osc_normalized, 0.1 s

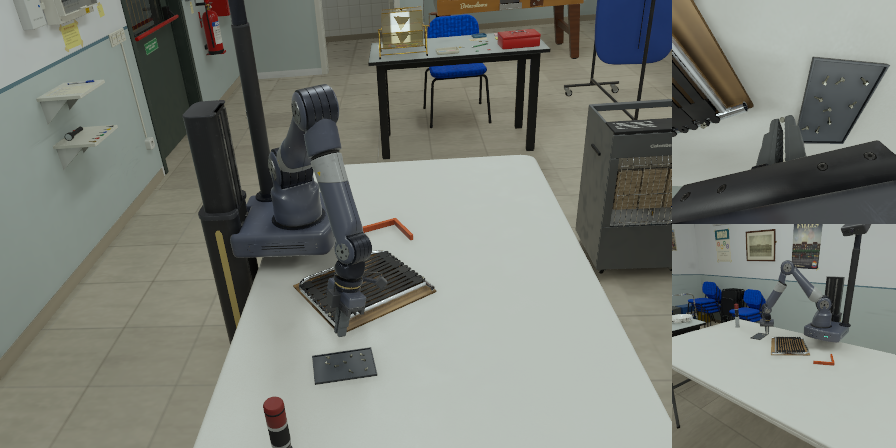R 212 -409 49, -22 -14 -97, 55 -84 0, 6. Base. Camera 399 -1564 986, -13 87 -48, 99 9 -10

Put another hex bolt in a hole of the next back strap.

[-0.042, 0.076, 0.001, 0.068, -0.102, 0.007, 1.00, 0.000, 0.000, 0.000]
